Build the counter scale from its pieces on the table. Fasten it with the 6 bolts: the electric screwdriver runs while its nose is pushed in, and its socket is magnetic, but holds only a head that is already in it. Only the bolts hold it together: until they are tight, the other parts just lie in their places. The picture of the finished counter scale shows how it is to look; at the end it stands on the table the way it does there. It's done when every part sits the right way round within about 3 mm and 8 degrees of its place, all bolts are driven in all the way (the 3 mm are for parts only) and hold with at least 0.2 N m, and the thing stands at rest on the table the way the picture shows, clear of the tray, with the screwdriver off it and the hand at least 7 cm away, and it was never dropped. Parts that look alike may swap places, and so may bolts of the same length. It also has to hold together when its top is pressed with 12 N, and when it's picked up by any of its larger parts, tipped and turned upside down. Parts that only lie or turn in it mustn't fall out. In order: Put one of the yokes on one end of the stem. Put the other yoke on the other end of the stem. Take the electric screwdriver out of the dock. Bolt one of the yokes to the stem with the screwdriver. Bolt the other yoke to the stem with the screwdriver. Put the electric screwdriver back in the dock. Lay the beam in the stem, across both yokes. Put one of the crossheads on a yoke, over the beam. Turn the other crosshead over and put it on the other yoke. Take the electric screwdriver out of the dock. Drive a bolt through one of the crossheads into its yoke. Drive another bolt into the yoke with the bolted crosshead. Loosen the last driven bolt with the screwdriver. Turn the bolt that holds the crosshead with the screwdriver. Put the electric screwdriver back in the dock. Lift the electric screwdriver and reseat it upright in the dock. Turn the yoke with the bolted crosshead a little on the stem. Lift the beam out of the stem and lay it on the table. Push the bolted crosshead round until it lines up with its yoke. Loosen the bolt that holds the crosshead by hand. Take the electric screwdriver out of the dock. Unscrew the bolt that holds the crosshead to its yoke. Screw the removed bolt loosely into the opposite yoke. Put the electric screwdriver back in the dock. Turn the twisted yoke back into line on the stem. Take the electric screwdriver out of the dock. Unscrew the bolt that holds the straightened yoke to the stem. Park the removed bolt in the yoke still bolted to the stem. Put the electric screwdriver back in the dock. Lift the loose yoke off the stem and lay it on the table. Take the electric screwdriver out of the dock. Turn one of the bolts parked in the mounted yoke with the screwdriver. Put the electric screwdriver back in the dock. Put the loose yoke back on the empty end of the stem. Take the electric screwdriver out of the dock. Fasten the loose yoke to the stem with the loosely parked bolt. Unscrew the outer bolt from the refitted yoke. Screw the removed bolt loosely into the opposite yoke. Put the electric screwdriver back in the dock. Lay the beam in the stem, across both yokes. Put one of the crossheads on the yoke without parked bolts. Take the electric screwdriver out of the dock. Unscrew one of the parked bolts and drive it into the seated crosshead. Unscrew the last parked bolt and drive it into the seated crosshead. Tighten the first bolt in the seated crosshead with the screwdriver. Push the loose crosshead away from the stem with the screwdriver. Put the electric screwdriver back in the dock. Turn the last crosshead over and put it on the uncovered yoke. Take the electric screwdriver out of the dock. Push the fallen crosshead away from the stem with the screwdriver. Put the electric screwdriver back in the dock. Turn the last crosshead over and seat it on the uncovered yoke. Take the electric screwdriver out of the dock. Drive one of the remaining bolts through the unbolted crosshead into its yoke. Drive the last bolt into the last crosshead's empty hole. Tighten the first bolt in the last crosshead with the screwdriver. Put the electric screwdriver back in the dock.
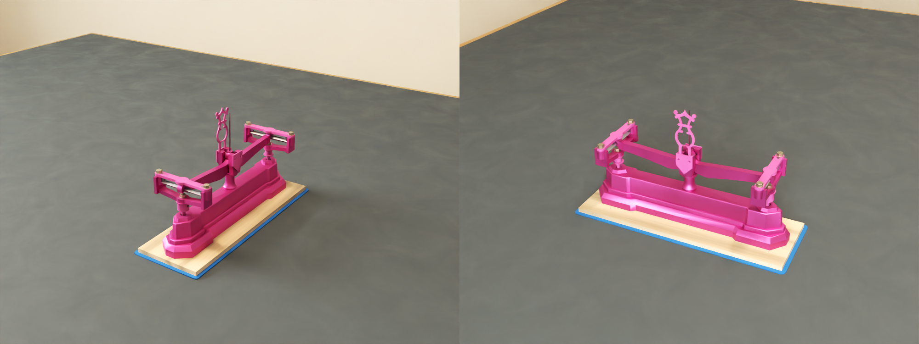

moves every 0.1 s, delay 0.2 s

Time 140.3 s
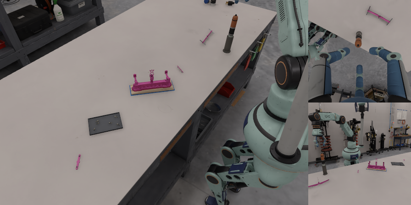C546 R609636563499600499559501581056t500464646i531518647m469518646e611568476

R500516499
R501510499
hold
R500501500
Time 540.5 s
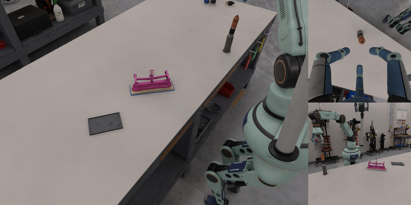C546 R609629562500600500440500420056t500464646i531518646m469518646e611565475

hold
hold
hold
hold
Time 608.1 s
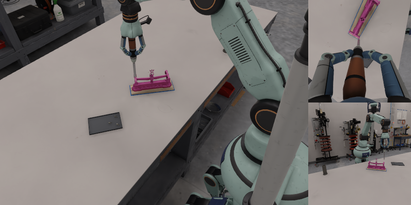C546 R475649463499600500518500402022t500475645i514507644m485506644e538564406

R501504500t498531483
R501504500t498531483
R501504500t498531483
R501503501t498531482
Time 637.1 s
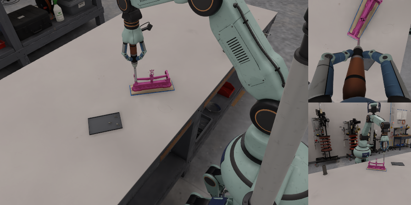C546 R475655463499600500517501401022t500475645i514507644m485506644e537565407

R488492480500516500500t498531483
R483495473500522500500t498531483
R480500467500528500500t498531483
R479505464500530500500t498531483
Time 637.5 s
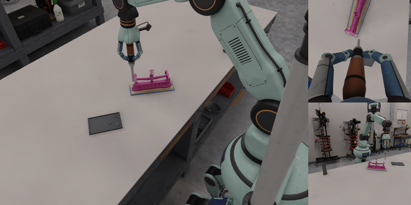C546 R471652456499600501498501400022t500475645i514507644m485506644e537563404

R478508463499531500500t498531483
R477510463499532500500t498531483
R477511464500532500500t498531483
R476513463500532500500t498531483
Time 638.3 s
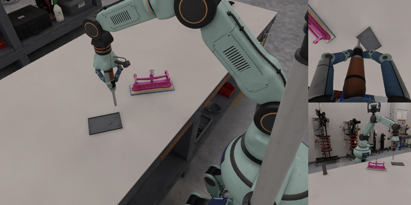C546 R451662422501600501415501448022t500475645i514507644m485506644e525567392

R491510483500516501500t498531483
R495506489500509501500t498531483
R498502495500504500500t498531483
Rt498531483
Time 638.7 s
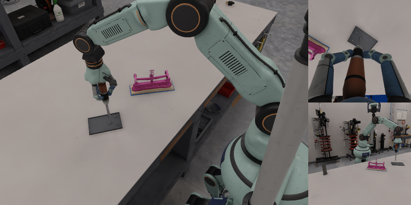C546 R446667414501600501404501471022t500475645i514507644m485506644e521569389

Rt498531483
Rt498531483
Rt498531483
Rt498531483
Rt498531483
Rt498531483
Rt498531483
Rt498531483
Rt498531483
Rt498531483
Rt498531483
Rt498531483
Rt498531483
Rt498531483
Rt498531483
Rt498531483
Rt498531483
Rt498531483
Rt498531483
Rt498531483
Rt498531483
Rt498531483
Rt498531483
Rt498531483
Rt498531483
Rt498531483
Rt498531483
R500501500t498531483
R499505500t498531483
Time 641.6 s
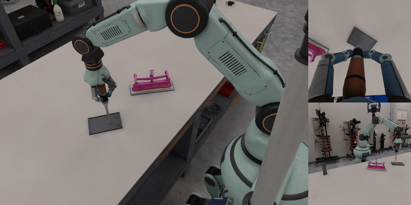C546 R446668414501600501404502472022t500475645i514507644m485506644e521569389

R499510500t498531483
R499513500t498531483
R500513500t498531483
R500510500t498531483
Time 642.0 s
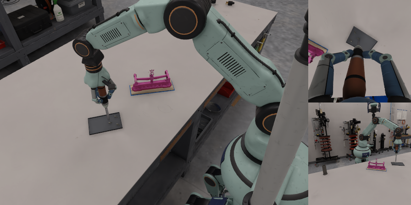C546 R445672414501600501404502472022t500475645i514507644m485506644e519571389

R499506500t498531483
R500503500t498531483
R500502500t498531483
Rt498531483
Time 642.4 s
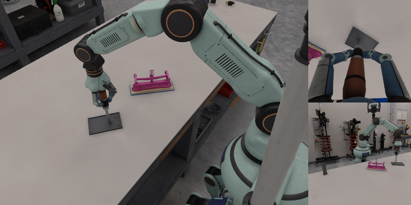C546 R445675414501600501404502472022t500475645i514507644m485506644e518573389

R500500500t498531483
Rt498531483
Rt498531483
Rt498531483
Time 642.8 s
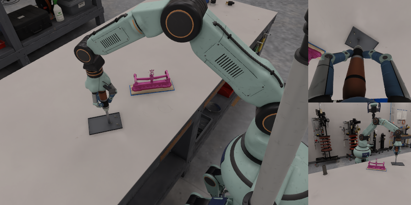C546 R445676414501600501404502472022t500475645i514507644m485506644e518573389

Rt498531483
Rt498531483
Rt498531483
Rt498531483
R500499500500499500500t498531483
R498500500500497500500t498531483
R497500500500492500500t498531483
R493500500500482500500t498531483
R490500500500473500500t498531483
R488500500500468500500t498531483
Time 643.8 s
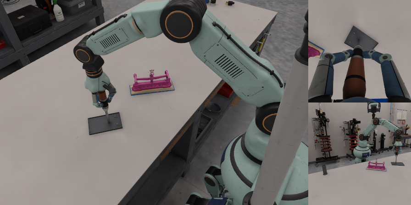C546 R444676414501600501407501462022t500475645i514507644m485506644e517574389

R488500500500466500500t498531483
R488500501500466500500t498531483
R488500502500467501500t498531483
R489500502500467501500t498531483
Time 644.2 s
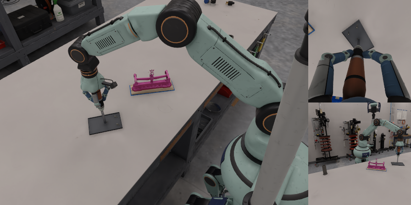C546 R439676414501600501436501423022t500475645i514507644m485506644e514579390

R489500501501466500500t498531483
R489500501501466500500t498531483
R489500502500466501500t498531483
R489500502500466501500t498531483
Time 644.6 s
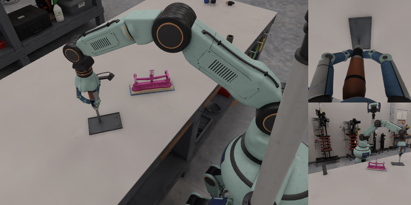C546 R435676414500600501476501403022t500475645i514507644m485506644e512582390

R489500502500467500500t498531483
R489500502500472500500t498531483
R489499503500478501500t498531483
R489500502500487501500t498531483
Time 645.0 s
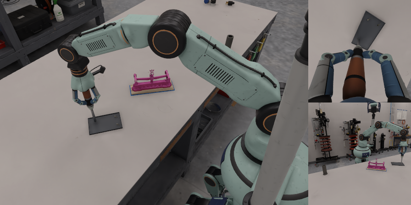C546 R429676415500600501532501405022t500475645i514507644m485506644e509588390

R491500501t498531483
R493500501t498531483
R495500502t498531483
R497500502500500500500t498531483
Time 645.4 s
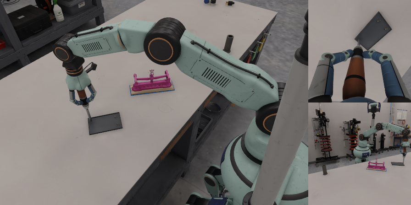C546 R425676416499600500547501412022t500475645i514507644m485506644e506593391

R498499501t498531483
R500496501t498531483
R501492500t498531483
R503486499t498531483
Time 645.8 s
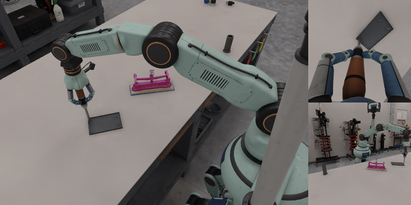C546 R424676416499600500547501412022t500475645i514507644m485506644e506595391

R503482497t498531483
R503483497t498531483
R503486498t498531483
R502492499t498531483
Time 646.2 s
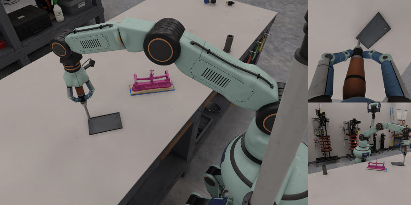C546 R424671416499600500547501412022t500475645i514507644m485506644e507591390

Rt498531483
Rt498531483
Rt498531483
Rt498531483
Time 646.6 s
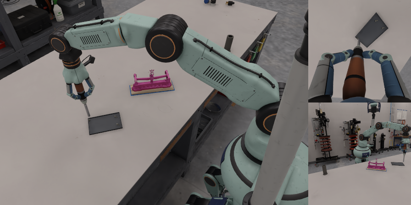C546 R425667415499600500547501412022t500475645i514507644m485506644e508589390

Rt498531483
Rt498531483
Rt498531483
Rt498531483
Rt498531483
Rt498531483
Rt498531483
Rt498531483
Rt498531483
Rt498531483
Rt498531483
Rt498531483
Rt498531483
Rt498531483
Rt498531483
Rt498531483
Rt498531483
Rt498531483
Rt498531483
Rt498531483
Rt498531483
Rt498531483
Rt498531483
Rt498531483
R500499498502500500500t498531483
R499500494504502499500t498531483
R497500487508504499500t498531483
R496501480514506498500t498531483
R496502472519508498500t498531483
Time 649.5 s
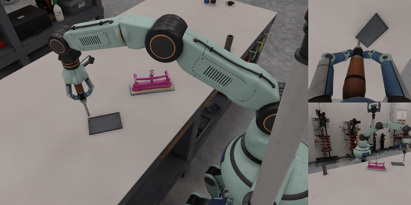C546 R425668414500600505545505411022t500475645i514507644m485506644e507588387

R497506466524510499500t498531483
R499510463527510501500t498531483
R502515463529507504500t498531483
R505520465529505506500t498531483
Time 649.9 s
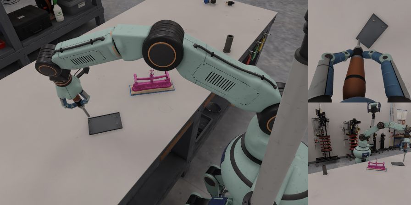C546 R424669404503595530536527411022t500475645i514507644m485506644e505587376

R508524468528502508500t498531483
R512528472527498510500t498531483
R518531476525494513500t498531483i480484484
R524532482522490515500t498531483
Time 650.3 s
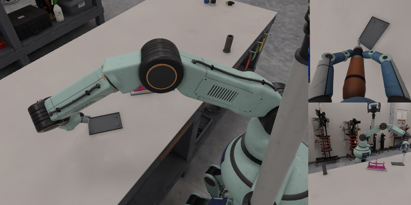C546 R426677390499574567525565428022t500475645i514507644m485506644e503591359

R529533489518486516500t498531483
R529531495512484516500t498531483
R527525500506485515500t498531483
R523520503503487513500t498531483
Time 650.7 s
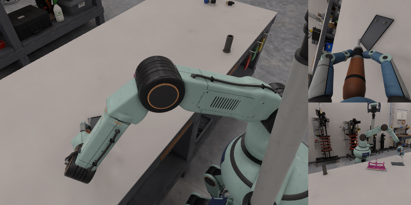C546 R436692383470543585514590460022t500475645i514508644m485506644e502595348

R516512503500491510500t498531483
R510505502499495506500t498531482
R504501502499498502500t498531482
R501500501t498531482
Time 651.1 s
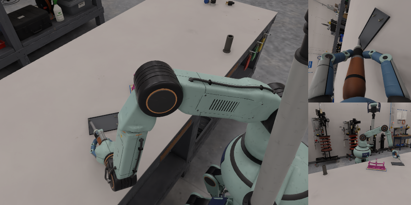C546 R444699384449533579504593464022t500475645i514508644m485506644e501596349

Rt498531482i480483484
Rt498531483
Rt498531483
Rt498531483
Rt498531483
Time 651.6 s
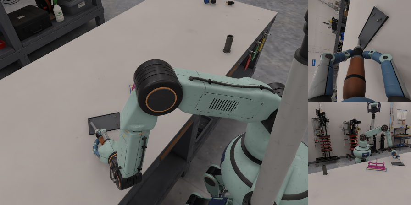C546 R445699384448533579504593463022t500475645i514508644m485506644e501596349

Rt498531483
Rt498531483
Rt498531483
Rt498531483
Rt498531483
Rt498531483
Rt498531483
Rt498531483
Rt498531483
Rt498531483
Rt498531483m527478475
Rt498531483
Rt498531483
Rt498531482
Rt498531482
Rt498531482
Rt498531483
Rt498531483
Rt498531483
Rt498531482
Rt498531482
Rt498531483
R499500501t498531483
R498502503t498531483
R496504505t498531482
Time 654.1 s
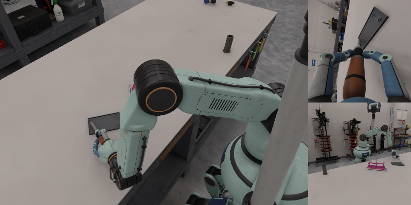C546 R445699384448533579504593463022t500475645i514508644m486507644e501596349

R494504507t498531482
R495503507t498531482
R496501506t498530483
R497500505t498530483
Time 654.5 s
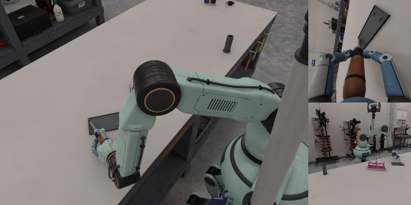C546 R443701386448533579504593464022t500475645i514508644m486507644e500598351

R498500505t498530483
R499500504501499499500t498530483
R500500504502497496500t498530483
R500500504507495489500t498530483
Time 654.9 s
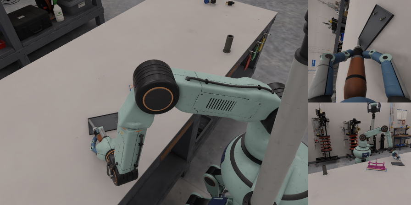C546 R441701389448533579504593464022t500475645i514508644m486507644e500599352

R500499504513491480500t498530483
R500499504516489474500t498530483
R500499504517488472500t498530483
R500500503518487472500t498530483
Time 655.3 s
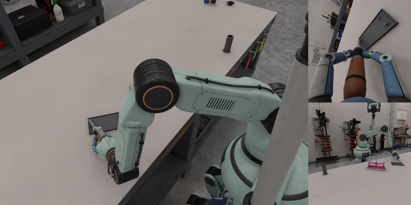C546 R442701389447533578527594479022t500475645i514508644m486507644e500598353

R500500503518487472500t498530483i479482483
R500499503518487471500t498530483
R499498503518487472500t498530483
R500498502518487472500t498530483
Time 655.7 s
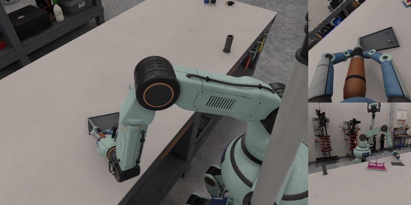C546 R442701390447535577565575511022t500475645i514508644m486507644e501597354

R500499502518487471500t498530484m527478476
R500499503518487471500t498530484
R499498503518488472500t498530484
R499498502518488472500t498530484
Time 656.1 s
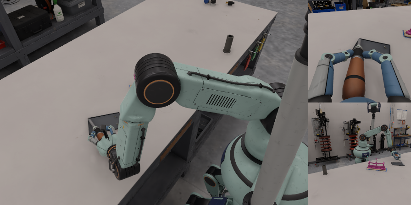C546 R442700391447536577583540539022t500475645i514507643m485507644e501596355

R499498502518487472500t498530484
R499498502518487472500t498530483
R498498501518487472500t498530483
R497498501518487472500t498530483
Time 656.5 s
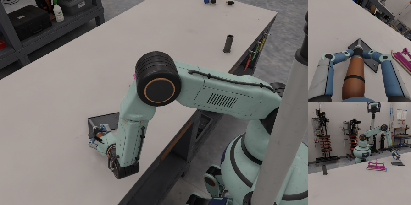C546 R443700391448537577580491559022t500475645i514507643m485506644e501595355

R498498501518488472500t498530483
R498498501517489473500t498531483
R499498501514490477500t498531483i480483484
R501497500510492484500t498531483
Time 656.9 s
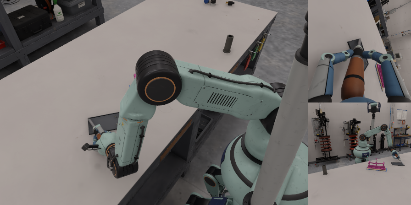C546 R442699391449537578550439562022t500475645i514507643m485506644e501594355

R503496498505496492500t498531483
R503493495501500498500t498531483
R503489493500502501500t498531483
R498487492497508505500t498531483
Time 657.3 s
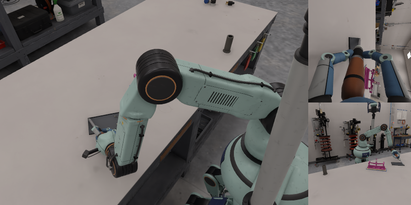C546 R443698391450538578531424557022t500475645i514507643m485506644e502592354

R490486492493516510500t498531483
R483485493489522513500t498531483
R480483494487525515500t498531483
R481481497486525515500t498531483
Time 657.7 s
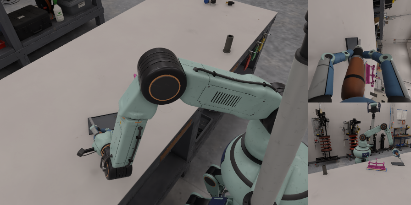C546 R441692387460539583548432556022t500475645i514507643m485506644e503591351

R482479500484524515500t498531483
R483478503483524515500t498531483
R485477506483524515500t498531483
R486477509483524515500t498531483
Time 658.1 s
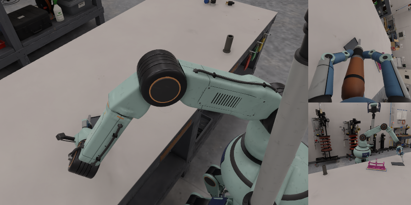C546 R433684387482552583580459543022t500475645i514507643m485506644e504590352

R486477512482524514500t498531483
R488478516481524513500t498531483i480482484
R490479519481523513500t498531483
R493481521480523512500t498531483
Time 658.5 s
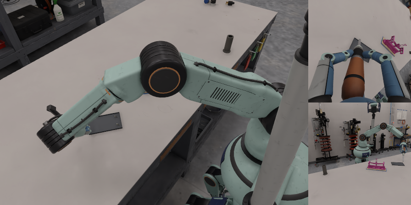C546 R427675390498572570598487516022t500475645i514507643m485506644e504588360

R496482524479523512500t498531483
R498485526479523511500t498531483
R499487528479523510500t498531483
R501490530479523509500t498531483
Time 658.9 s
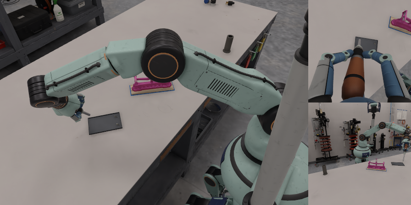C546 R424668399504590543598505481022t500475645i514507643m486506644e506586372

R504493531478522509500t498531483
R505496527480520508500t498531483
R505498521485515506500t498531483
R504500512491509503500t498531483
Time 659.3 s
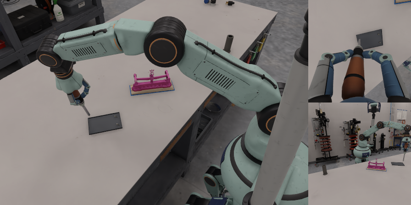C546 R425664411500599511585505447022t500475645i515507643m486506644e508586386

Rt498531483
Rt498531483
R500499500t498531483
Rt498531483
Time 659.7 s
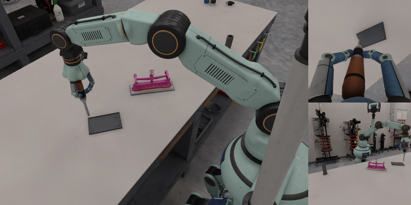C546 R426664415497600499578502438022t500475645i515507643m486506644e510586390

Rt498531483
Rt498531483
Rt498531483
Rt498531483
Rt498531483
Rt498531483
Rt498531483
Rt498531483
Rt498531483
Rt498531483
Rt498531483m526479477
Rt498531483
Rt498531483i479483483
Rt498531483
Rt498531483
Rt498531483
Rt498531483
Rt498531483
Rt498531483
Rt498531483
Rt498531483i478484483
Rt498531483
Rt498531483
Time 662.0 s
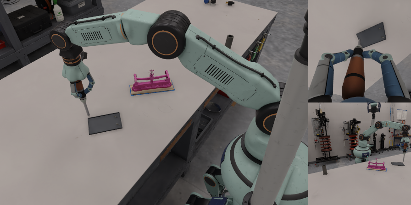C546 R426664415497600500578502438022t500475645i515507643m486506644e509586390

Rt498531483
Rt498531483
Rt498531483
Rt498531483
Rt498531483
Rt498531483
Rt498531483
R502497503500502500500t498531483
R505493507500503500500t498531483
R511489514500505500500t498531483
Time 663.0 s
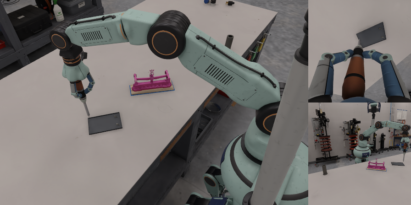C546 R426664415497600500578502437022t500475645i514507643m486506644e510586390

R518485521500508500500t498531483
R523482529500511500500t498531483
R527482535500512500500t498531483
R530483538500512500500t498531483i478483483
